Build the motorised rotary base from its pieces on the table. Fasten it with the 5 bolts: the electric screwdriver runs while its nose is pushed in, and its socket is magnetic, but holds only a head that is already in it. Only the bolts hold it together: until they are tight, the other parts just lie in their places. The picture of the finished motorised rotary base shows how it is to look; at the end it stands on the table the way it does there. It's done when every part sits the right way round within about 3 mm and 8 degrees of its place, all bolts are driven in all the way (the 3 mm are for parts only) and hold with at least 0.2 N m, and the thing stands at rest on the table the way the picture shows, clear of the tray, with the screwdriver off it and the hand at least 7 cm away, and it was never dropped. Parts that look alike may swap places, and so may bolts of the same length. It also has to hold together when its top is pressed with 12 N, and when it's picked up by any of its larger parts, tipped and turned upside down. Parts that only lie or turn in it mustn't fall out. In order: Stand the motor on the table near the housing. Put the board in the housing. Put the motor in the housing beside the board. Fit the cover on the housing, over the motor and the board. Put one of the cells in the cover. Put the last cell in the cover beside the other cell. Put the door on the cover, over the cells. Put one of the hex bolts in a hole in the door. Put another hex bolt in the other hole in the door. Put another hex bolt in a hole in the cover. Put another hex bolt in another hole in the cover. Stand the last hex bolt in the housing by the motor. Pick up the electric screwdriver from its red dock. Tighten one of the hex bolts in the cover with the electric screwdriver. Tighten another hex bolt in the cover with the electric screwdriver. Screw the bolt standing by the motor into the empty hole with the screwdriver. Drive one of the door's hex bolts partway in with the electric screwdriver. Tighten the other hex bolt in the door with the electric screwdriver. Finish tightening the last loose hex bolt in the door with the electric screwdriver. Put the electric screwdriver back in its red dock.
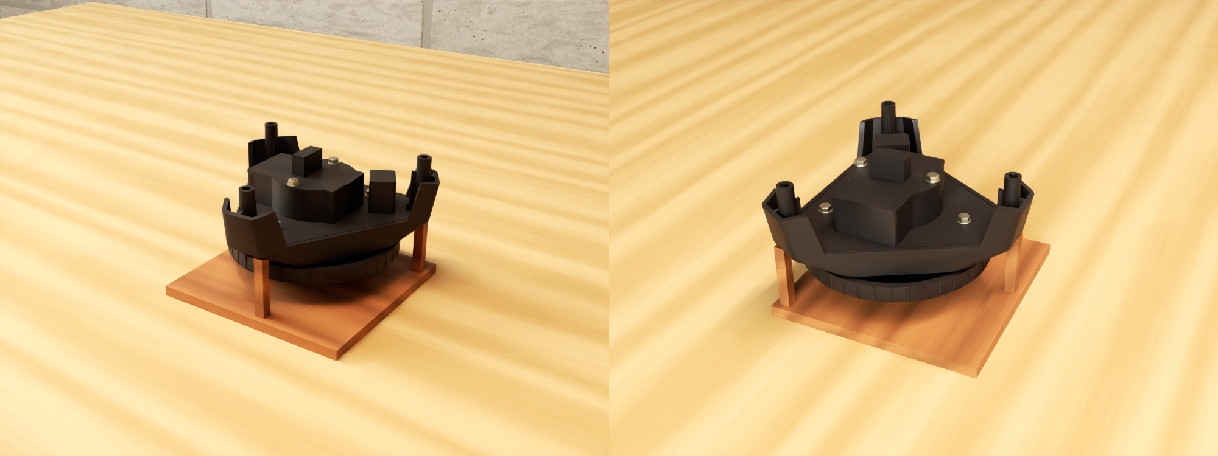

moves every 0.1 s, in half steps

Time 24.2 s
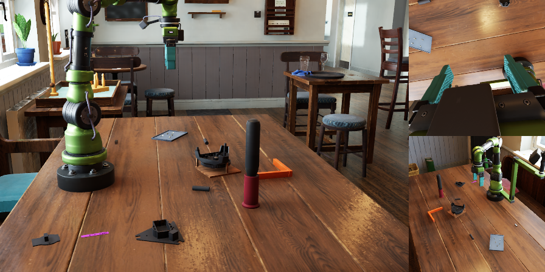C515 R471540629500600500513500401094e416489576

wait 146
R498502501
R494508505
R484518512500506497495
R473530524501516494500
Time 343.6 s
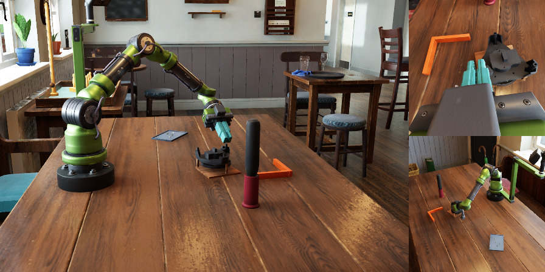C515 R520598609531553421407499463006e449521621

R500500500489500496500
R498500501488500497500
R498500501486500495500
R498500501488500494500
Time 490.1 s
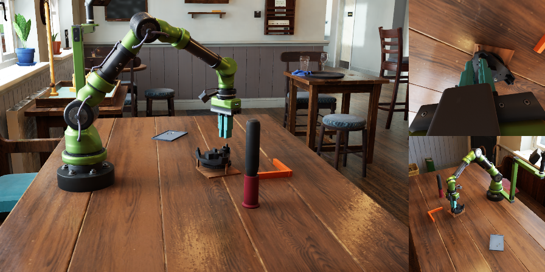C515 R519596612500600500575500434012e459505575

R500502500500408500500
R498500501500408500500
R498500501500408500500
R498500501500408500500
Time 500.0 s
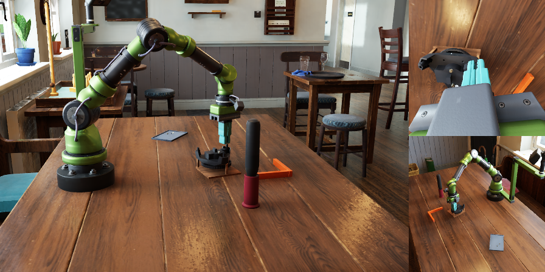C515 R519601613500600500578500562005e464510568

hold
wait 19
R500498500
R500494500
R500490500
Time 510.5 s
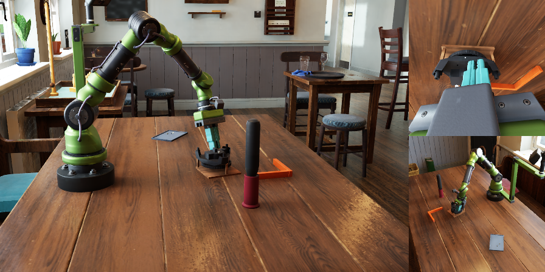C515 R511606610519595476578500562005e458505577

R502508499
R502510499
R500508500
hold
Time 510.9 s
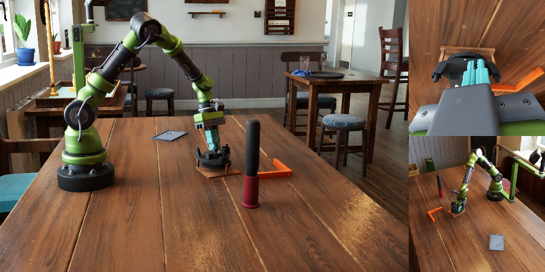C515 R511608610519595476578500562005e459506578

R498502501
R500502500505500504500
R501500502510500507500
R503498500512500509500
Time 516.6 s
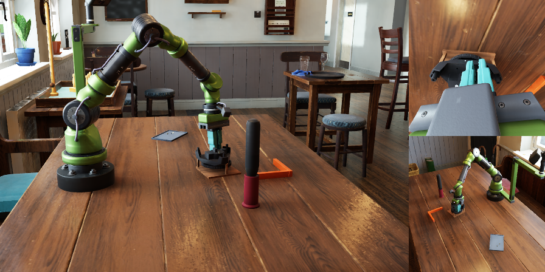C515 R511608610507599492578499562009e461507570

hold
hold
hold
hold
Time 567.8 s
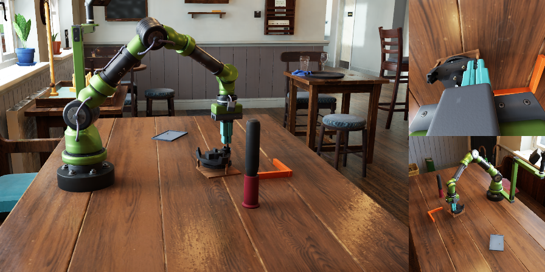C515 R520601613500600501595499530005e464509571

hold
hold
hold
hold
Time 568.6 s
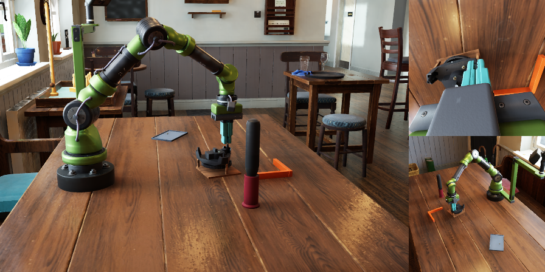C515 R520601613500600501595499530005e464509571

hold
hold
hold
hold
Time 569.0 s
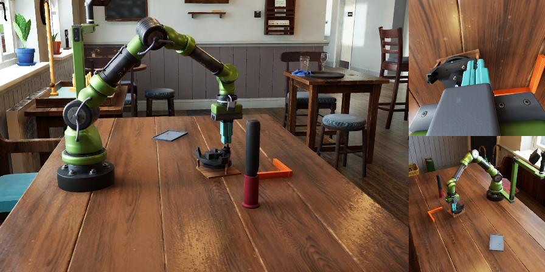C515 R520601613500600501595499530005e464509571

hold
hold
hold
hold
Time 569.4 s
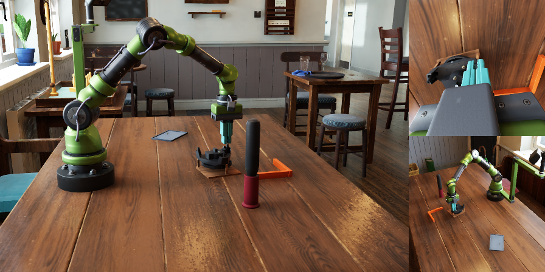C515 R520601613500600501595499530005e464509571

hold
hold
hold
hold
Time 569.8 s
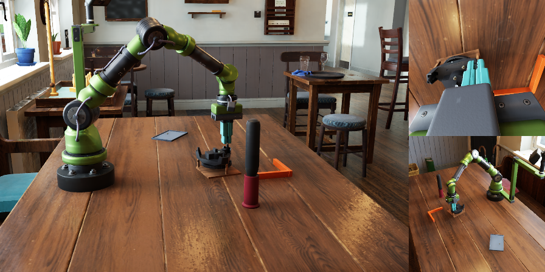C515 R520601613500600501595499530005e464509571

hold
hold
hold
hold
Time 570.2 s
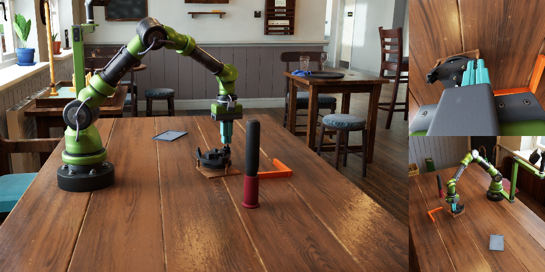C515 R520601613500600501595499530005e464509571

hold
hold
hold
R500498500
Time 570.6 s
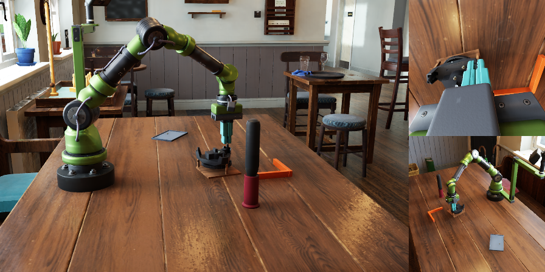C515 R520601613500600501595499530005e464509571

R500496500
R500492500
R502490499
R502488499
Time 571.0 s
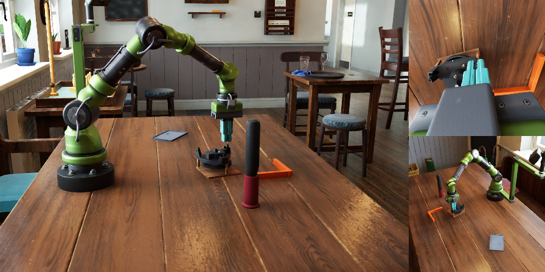C515 R520600613500600501595500530005e463509571

R500488500
R500490500
hold
hold
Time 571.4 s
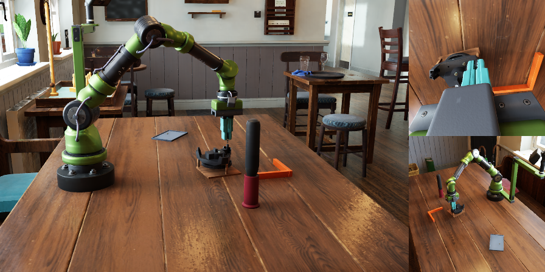C515 R520598613500600501595499530005e462508571

hold
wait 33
R493500498497500500500
R482500493492500499500
R463500488481500495500
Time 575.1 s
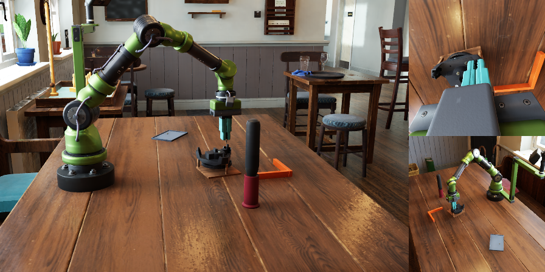C515 R518598613501600498595500530005e461507572

R444500483470500490500
R436506479466500488500
R440514481467500490500
R462524486478500494500
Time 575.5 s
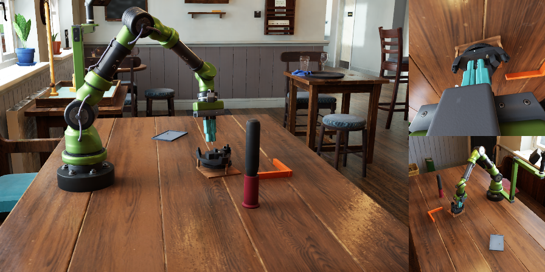C515 R505599609509596475595499530005e453501578

R484532492e512508506
R494530495498500501500
R498522497
R500512497
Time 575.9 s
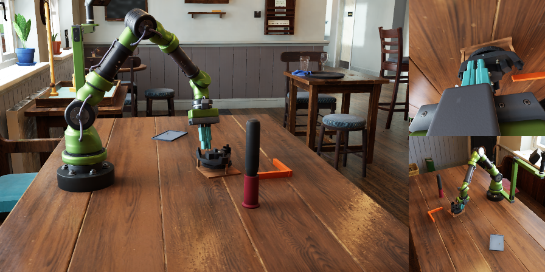C515 R503605607509595471595500530005e455503579

hold
R500500500
hold
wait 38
R500504500
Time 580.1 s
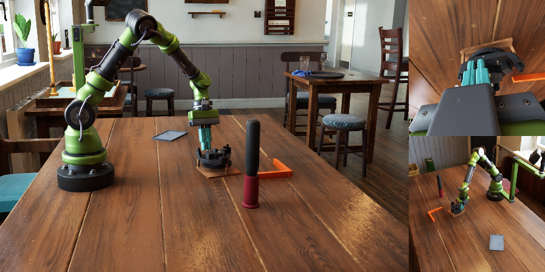C515 R503606607509595471595500530005e455503579

R503508500
R502510499
R500508500
R498504501
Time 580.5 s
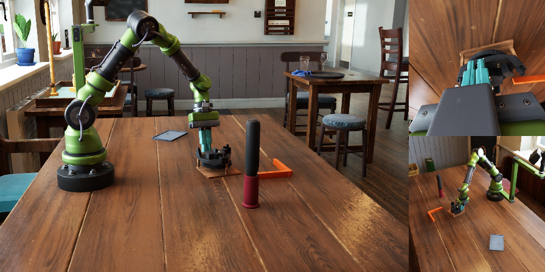C515 R503608607509595471595500530005e456504580

R500502503503500500500
R501500502508500501500
R500498500512500503500
R500498500514500505500
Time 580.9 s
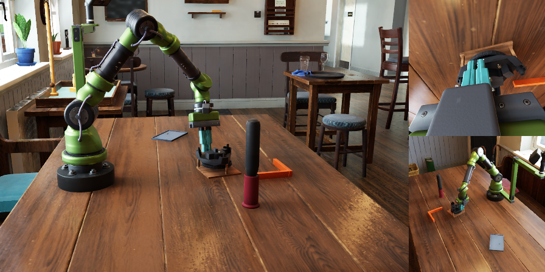C515 R503608607508597477595499530005e456504578

R500500500514500505500
R499500498512500503500
R500498497512500503500
R502498499511500504500
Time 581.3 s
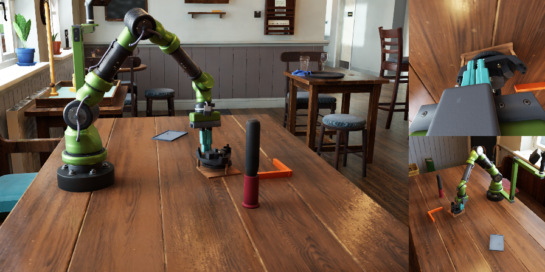C515 R503607607505599487595499530005e455503573

R500500500510500503500
R500502500
R500504500501500502500
hold
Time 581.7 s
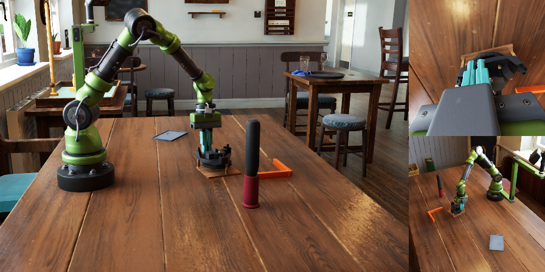C515 R503608607503599490595500530005e456503571

hold
hold
hold
hold
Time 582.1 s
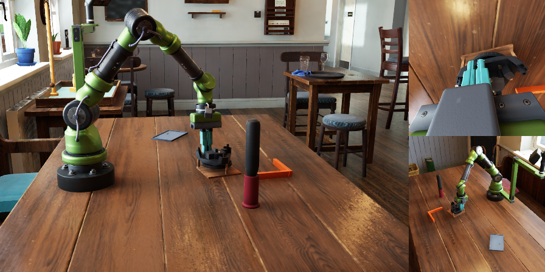C515 R503608607503599490595500530005e456503572

hold
hold
hold
hold
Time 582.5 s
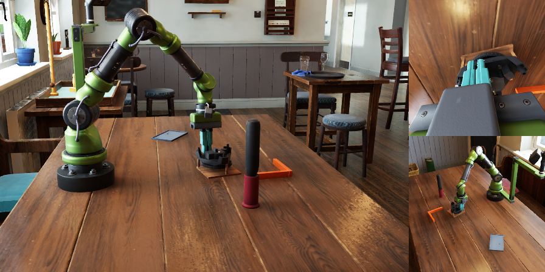C515 R503608607503599490595500530005e456503572

hold
hold
hold
hold
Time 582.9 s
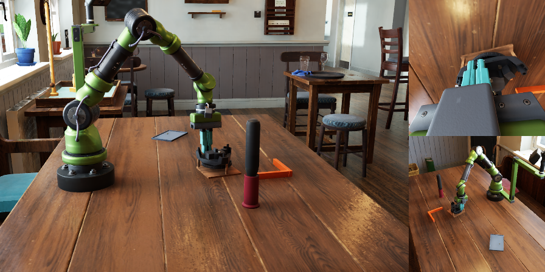C515 R503608607503599490595500530005e456503572

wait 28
R500500500500500500514
R500500500500500500505
hold
hold
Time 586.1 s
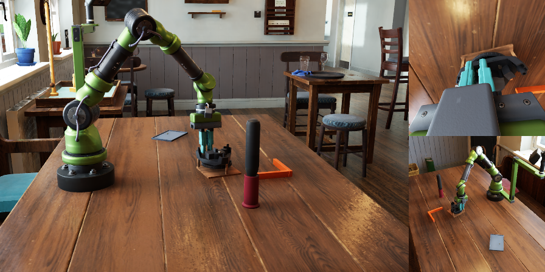C515 R503608607503599490595500530018e456503572

R499500498
hold
hold
hold
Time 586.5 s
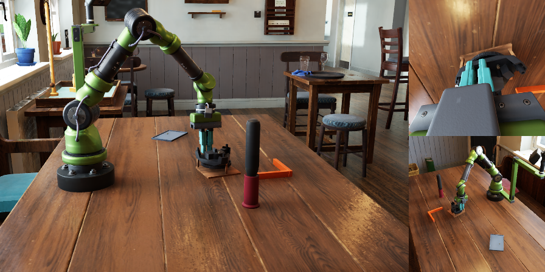C515 R503608607503599490595500530010e456503571

hold
hold
hold
hold
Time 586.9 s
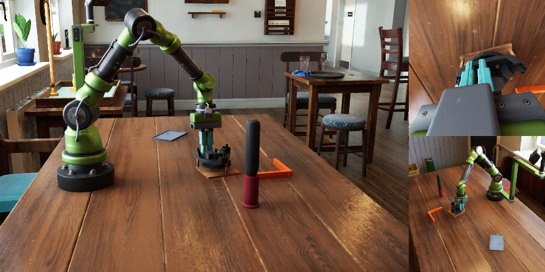C515 R503608607503599490595500530010e456503571

hold
hold
hold
hold
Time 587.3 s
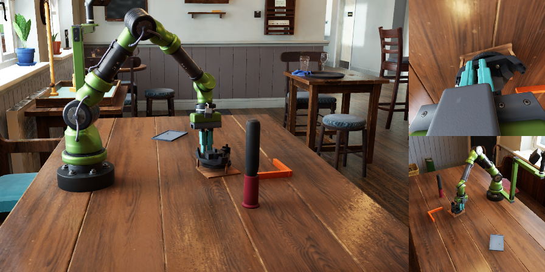C515 R503608607503599490595500530010e456503571

hold
hold
hold
hold
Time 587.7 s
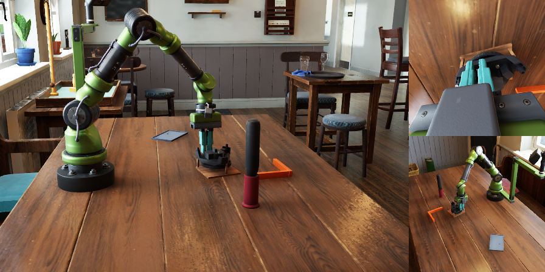C515 R503608607503599490595500530010e456503571

hold
hold
hold
hold
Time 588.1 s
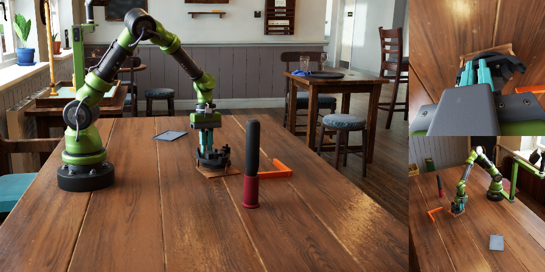C515 R503608607503599490595500530010e456503571

hold
hold
hold
hold
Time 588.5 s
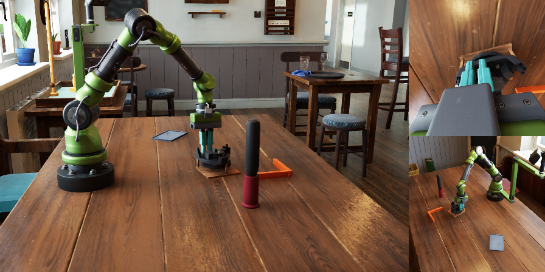C515 R503608607503599490595500530010e456503571

hold
hold
hold
hold
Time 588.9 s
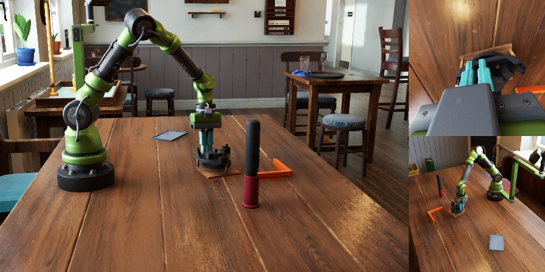C515 R503608607503599490595500530010e456503571

hold
hold
hold
hold
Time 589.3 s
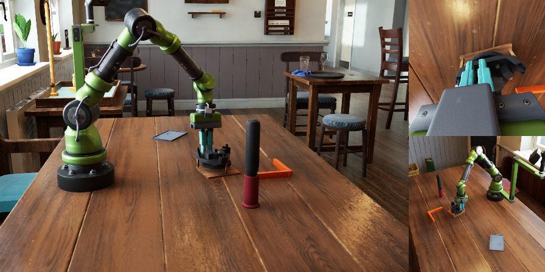C515 R503608607503599490595500530010e456503571

hold
hold
hold
hold
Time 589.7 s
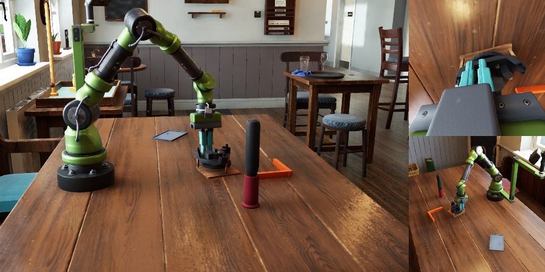C515 R503608607503599490595500530010e456503571

hold
hold
hold
hold
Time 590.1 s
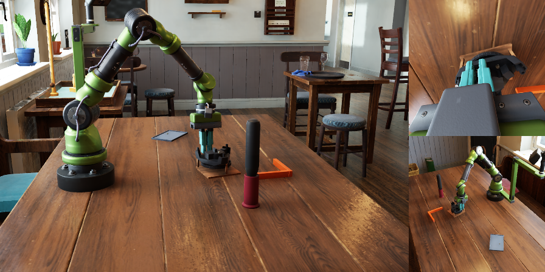C515 R503608607503599490595500530010e456503571

hold
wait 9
R500496500
R500488500
R498478504
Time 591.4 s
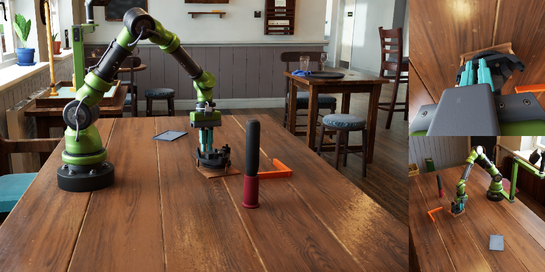C515 R503606607503599490595500530010e455503571

R495474514500502500500
R489476529500514500500
R479478551503538500500
R471482568503562500500
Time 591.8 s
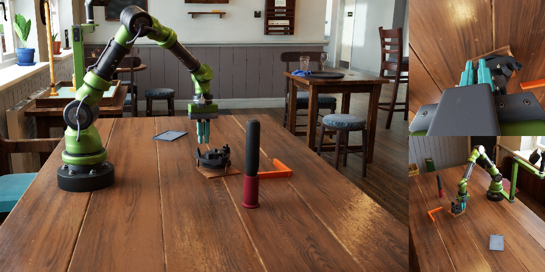C515 R500601615501600491599500510010e453501574

R465488580503580500500
R463496584503588500500
R465498585502590499500
R465498585502590499500
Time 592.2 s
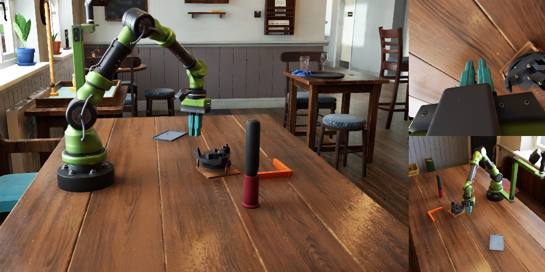C515 R492600634496600493585499447010e453502584

R465500585503590498500
R465500585503592498504
R464500588503592498500e496512544
R463500586503590498500
